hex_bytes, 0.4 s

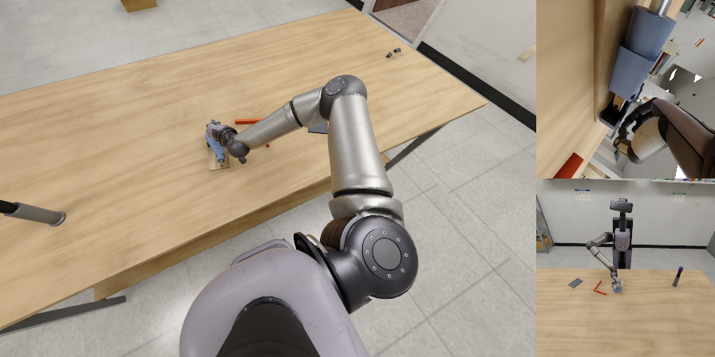R -178 518 472, 3 42 90, -100 0 4, 0, tips 15 33 90, 16 44 91, 6 37 58, -8 35 51. Base. Head -24 64. Camera 563, 0 90 44, 100 0 0

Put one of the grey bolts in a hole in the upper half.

8018068037FC789807FF8800800800800800800800800800800800800800800800800800
